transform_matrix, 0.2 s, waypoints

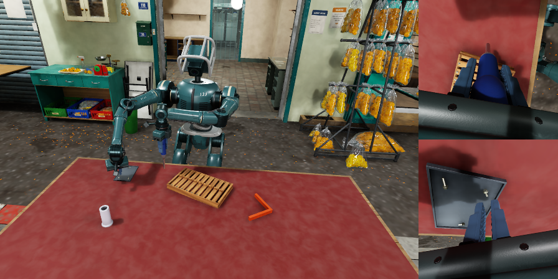R 531 -326 794, -33 -27 -91, 63 -78 0, 10. L 470 -73 957, 0 -2 -100, -99 16 0, 36. Base. Camera 1544 399 1625, -87 -18 -47, -22 98 3
right matrix: 0.705 0.628 -0.329 0.531 0.569 -0.778 -0.267 -0.326 -0.423 0.001 -0.906 0.794; gripper: 0.010
left matrix: -0.163 -0.987 -0.003 0.470 -0.986 0.163 -0.019 -0.073 0.019 0.000 -1.000 0.957; gripper: 0.036
base: 0.000 0.000 0.000

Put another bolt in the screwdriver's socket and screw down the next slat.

right matrix: 0.705 0.629 -0.328 0.531 0.569 -0.778 -0.267 -0.326 -0.423 0.001 -0.906 0.792
left matrix: -0.163 -0.987 -0.003 0.470 -0.986 0.163 -0.019 -0.072 0.019 -0.001 -1.000 0.958; gripper: 0.000
